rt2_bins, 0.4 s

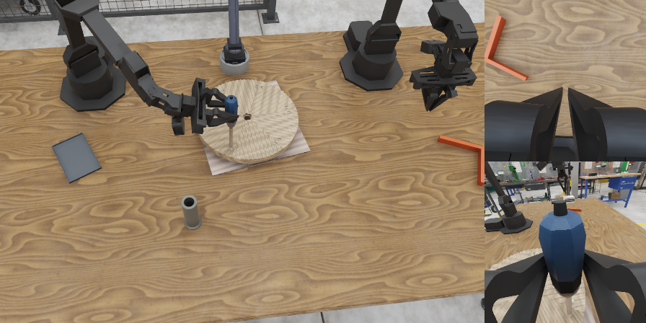R 375 -42 962, 4 94 -35, 100 -4 0, 31. L 400 469 957, 10 0 -100, -1 -100 -1, 6. Camera 1031 -111 1744, -54 8 -84, 11 99 2

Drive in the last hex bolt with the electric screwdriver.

0 128 128 137 129 127 128 173 128 128 128 128 128 128 231
